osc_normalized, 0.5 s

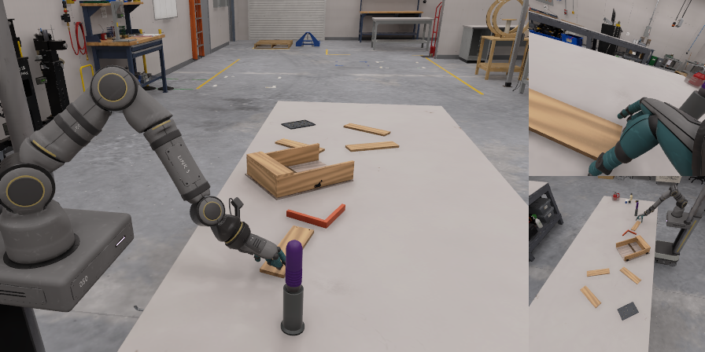R 547 143 23, 18 44 -88, 93 -36 1, 54, tips 13 -6 105, 12 84 105, 5 37 62. Base. Camera 677 -671 607, -17 90 -40, 98 18 -1

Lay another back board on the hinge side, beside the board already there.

[0.001, -0.005, 0.220, 0.000, 0.000, 0.000, -0.34, 0.000, 0.000, 0.000, 0.000, 0.000, 0.000, 0.000, -0.002, 0.007, 0.000, 0.000, 0.000]
